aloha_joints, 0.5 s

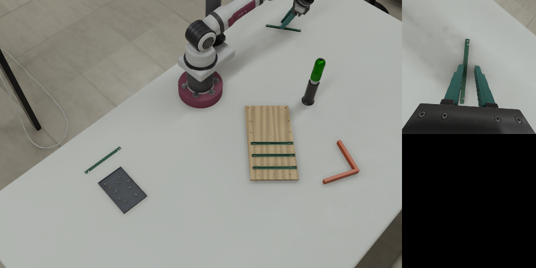R joints -82 74 44 -10 95 14, 0 500 19, -34 -22 -92, -54 84 0, 24. Camera 769 -769 1345, -39 39 -83, 71 71 0
[-1.423, 1.290, 0.762, -0.183, 1.659, 0.250, 0.30]

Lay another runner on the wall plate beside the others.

[-1.414, 1.259, 0.835, -0.162, 1.606, 0.249, 0.30]
